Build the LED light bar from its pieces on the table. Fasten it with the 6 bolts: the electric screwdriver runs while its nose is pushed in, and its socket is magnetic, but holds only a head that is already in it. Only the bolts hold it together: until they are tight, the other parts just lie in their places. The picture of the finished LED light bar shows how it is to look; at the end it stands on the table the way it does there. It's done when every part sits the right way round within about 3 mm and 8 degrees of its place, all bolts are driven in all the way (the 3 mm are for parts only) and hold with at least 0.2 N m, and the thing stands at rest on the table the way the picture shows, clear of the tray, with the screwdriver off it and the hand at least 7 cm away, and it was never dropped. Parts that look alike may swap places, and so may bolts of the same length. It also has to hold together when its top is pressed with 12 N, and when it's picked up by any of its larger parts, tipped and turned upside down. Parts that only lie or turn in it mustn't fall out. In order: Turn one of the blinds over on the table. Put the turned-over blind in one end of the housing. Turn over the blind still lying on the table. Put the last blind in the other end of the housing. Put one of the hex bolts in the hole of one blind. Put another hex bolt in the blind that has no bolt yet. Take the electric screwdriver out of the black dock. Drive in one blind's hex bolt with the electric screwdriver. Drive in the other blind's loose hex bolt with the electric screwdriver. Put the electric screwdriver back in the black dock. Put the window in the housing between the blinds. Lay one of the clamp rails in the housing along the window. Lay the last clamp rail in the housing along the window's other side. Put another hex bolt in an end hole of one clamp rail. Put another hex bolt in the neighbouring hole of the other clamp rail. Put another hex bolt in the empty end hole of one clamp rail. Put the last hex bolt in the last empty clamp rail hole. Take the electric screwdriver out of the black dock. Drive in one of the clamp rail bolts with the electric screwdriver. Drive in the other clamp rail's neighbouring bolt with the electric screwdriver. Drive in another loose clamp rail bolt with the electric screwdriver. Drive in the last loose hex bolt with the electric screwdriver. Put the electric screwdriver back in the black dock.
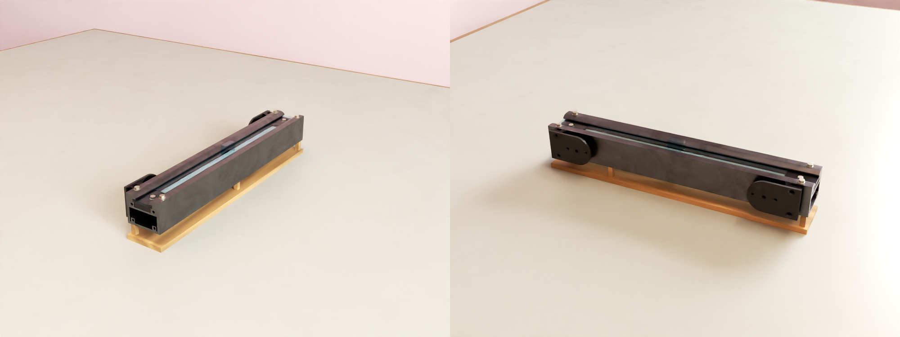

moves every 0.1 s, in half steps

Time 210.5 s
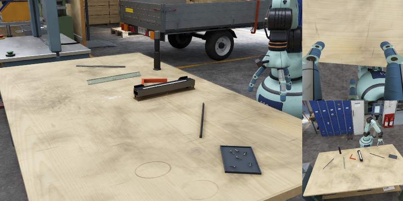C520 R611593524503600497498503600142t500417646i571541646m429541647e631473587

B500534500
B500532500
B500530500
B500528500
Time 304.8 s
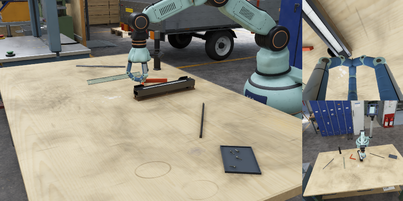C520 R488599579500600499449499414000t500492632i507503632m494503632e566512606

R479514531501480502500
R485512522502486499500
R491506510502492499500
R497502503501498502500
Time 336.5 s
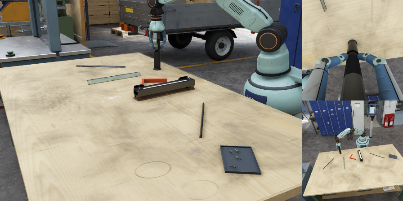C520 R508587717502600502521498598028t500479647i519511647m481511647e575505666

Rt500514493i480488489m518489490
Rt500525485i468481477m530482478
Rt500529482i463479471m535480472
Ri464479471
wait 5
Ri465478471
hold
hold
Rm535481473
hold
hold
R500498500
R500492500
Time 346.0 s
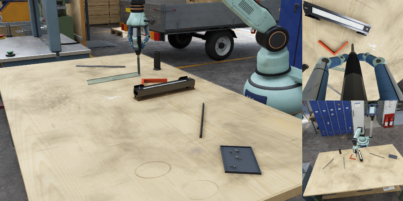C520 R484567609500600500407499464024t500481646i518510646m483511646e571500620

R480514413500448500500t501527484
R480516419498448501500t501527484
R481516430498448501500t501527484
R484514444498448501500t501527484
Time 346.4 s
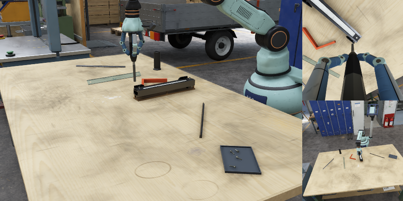C520 R480571592500600500428500430024t500481646i518510646m483511646e565510612

R489510459498456501500t501527484
R494508472498466501500t501527484
R495504485501478502500t501527484
R499500494501490502500t501527484
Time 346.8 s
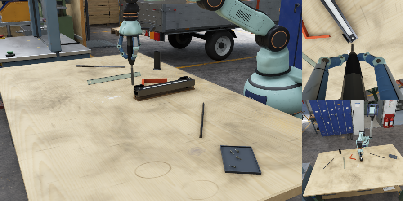C520 R479573587499600500446499416024t500481646i518510646m483511646e563516609

Rt501527484
Rt501527484
Rt501527484
Rt501527484
R500498500t501527484i464478470
Rt501527484
Rt501527484
Rt501527484
Rt501527484
Rt501527484
Rt501527484
Rt501527484
Rt501527484
Rt501527484
Rt501527484
Rt501527484
Rt501527484
Rt501527484
Rt501527484
Rt501527484
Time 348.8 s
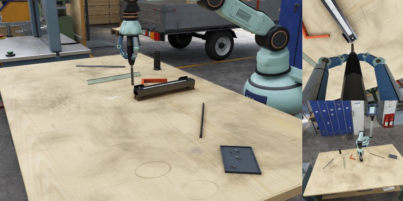C520 R479573587499600499446499416024t500481646i518510646m483511646e563515609

R506498499t501527484
R517500499t501527484
R526500500498500501500t501527484
R530500500497500503500t501527484
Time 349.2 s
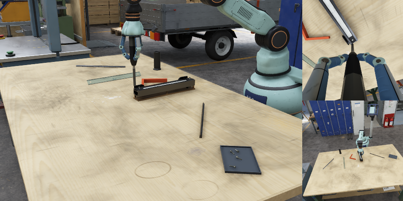C520 R482573587499600499446498416024t500481646i518510646m483511646e566510609

R529500501t501527484
R522500501t501527484
R512502502t501527484
Rt501527484
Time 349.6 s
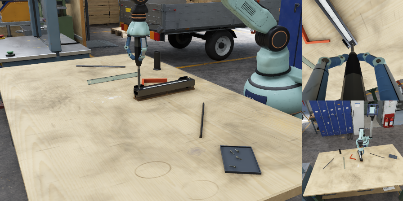C520 R487574587497600498446497416024t500481646i518510646m483511646e571503610

R500502500t501527484i464478469
R500504500t501527484
R500504500t501527484
R502504499t501527485m534482474
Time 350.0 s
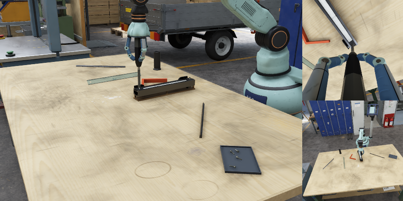C520 R486575587497600498446497416024t500481646i517510646m483511646e571503610

R501506497t501527485i464478470
R499508498t501527484
R499508498t501527484
R500510500t501527484
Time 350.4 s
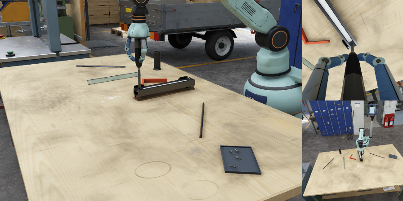C520 R487575587497600498446497416024t500481646i517510646m483511646e571503610

Rt501527485
Rt501527485
Rt501527484i464478469
R499506498t501527484
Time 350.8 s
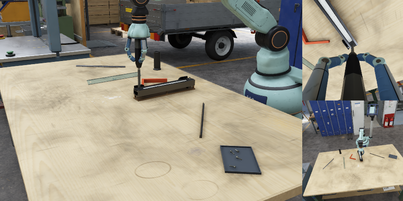C520 R487576587497600498446497416024t500481646i517510646m483511646e571503610

Rt501527484
Rt501527485i464478470
Rt501527485
Rt501527484
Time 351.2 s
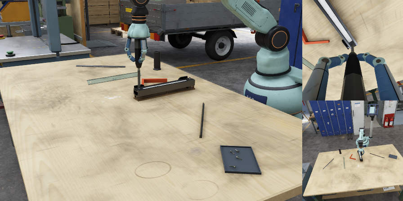C520 R487576586497600498446497416024t500481646i517510646m483511646e571503610

R500502500t501527484
R500500500t501527484
R500500500t501527484
R500498500t501527485
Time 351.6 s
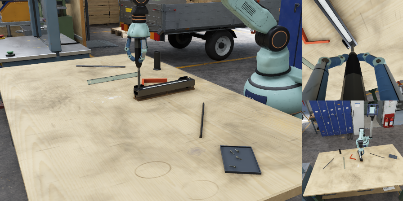C520 R487575586497600498446497416024t500481646i517510646m483511646e571503610

Rt501527485
Rt501527484
Rt501527484
R503500501t501527484
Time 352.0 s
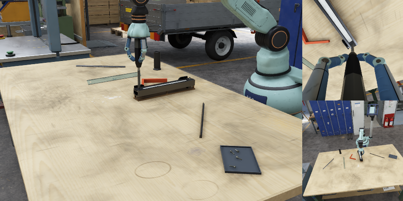C520 R487575587497600498446497416024t500481646i517510646m483511646e571503610

Rt501527484
R503500501t501527485
R500498500t501527485
Rt501527485
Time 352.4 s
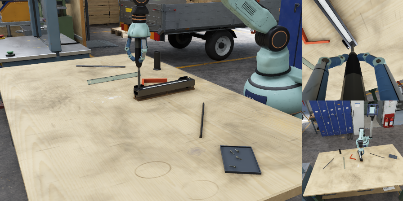C520 R487575587497600498446497416024t500481646i517510646m483511646e572503610

R499498498t501527485
R499498498t501527484
R497500499t501527484i464478469
R497500499t501527484
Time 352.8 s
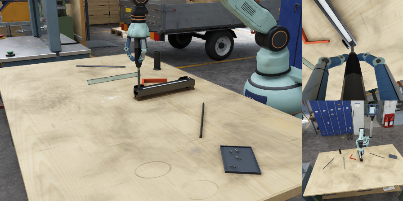C520 R486575586497600498446497416024t500480646i517510646m483511646e571504610

R497500497t501527484
Rt501527484
R498498501t501527484
R501498502t501527484
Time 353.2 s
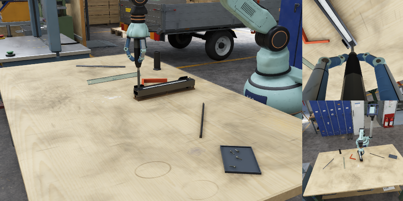C520 R486575586498600498446498416024t500480646i517510646m483511646e570504610

R501500502t501527484i464478470
R503500501t501527484
Rt501527484
Rt501527484
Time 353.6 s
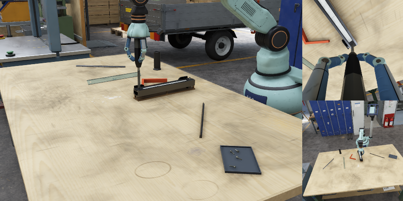C520 R486575586497600498446497416024t500480646i517510646m483511646e571504610

R500504500t501527484
R500506500t501527484
R500512500t501527484m533482474
R499514498t501527484
